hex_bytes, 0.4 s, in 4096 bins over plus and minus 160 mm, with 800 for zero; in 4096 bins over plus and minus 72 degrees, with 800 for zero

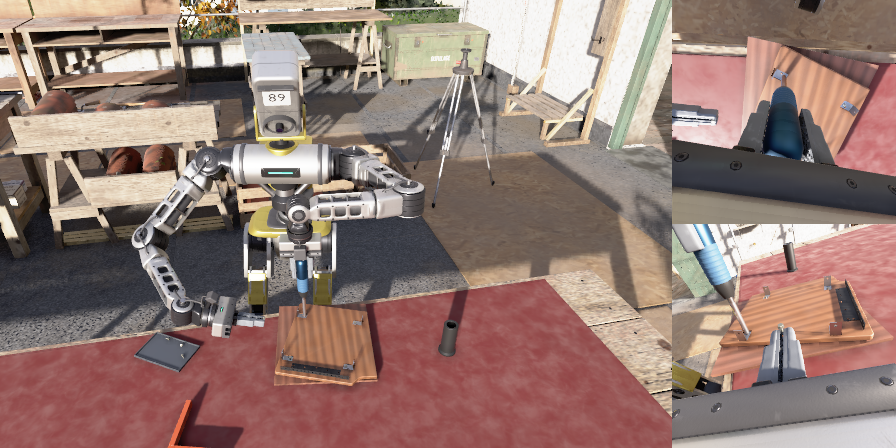R -205 925 964, 98 20 2, 2 0 -100, 2. L -91 826 1051, 1 100 1, 100 -1 2, 32. Base. Camera 1005, 0 53 85, 100 0 0

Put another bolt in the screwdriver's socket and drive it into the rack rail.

800800800800800800FFF8088077CC8018017F1CBD800800800
